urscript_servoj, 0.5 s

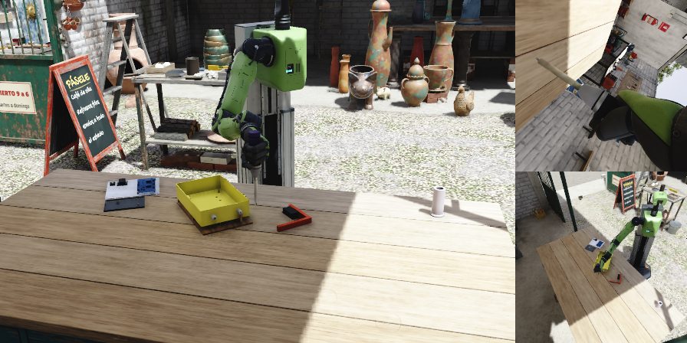R joints 30 37 79 -36 -59, 676 -552 1065, 44 -89 -12, 89 45 -12, 0, tips 36 63 103, 20 35 71, 5 34 71, -9 30 66. Torso joints 717. Base. Camera 1926 -1226 1590, -81 47 -37, 51 86 -3
servoj([0.5231, 0.6464, 1.3762, -0.6342, -1.0365])
rq_move(255)
set_thumb([0.036, 0.063, 0.103])
set_index([0.020, 0.035, 0.071])
set_middle([0.005, 0.034, 0.071])
set_ring([-0.009, 0.030, 0.066])
set_torso([0.717])
set_base([0.000, 0.000, 0.0000])

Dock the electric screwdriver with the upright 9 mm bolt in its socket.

servoj([0.6227, 0.4930, 1.3257, -0.6341, -1.1881])
set_thumb([0.034, 0.066, 0.101])
set_index([0.021, 0.045, 0.059])
set_middle([0.006, 0.044, 0.054])
set_ring([-0.010, 0.043, 0.053])
set_base([0.000, 0.000, 0.1715])
